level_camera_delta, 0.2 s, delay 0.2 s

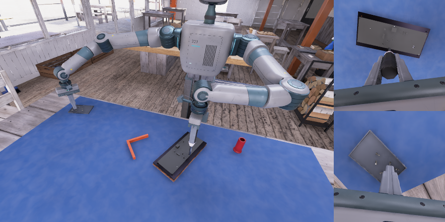R -639 697 924, 0 100 0, -82 1 -57, 0. L 149 558 524, 0 100 -1, 35 1 94, 32. Base. Camera 726, 3 61 79, 100 -4 0

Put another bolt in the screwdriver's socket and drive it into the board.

R500500500500500500501 L501503500501500501490 B500500500
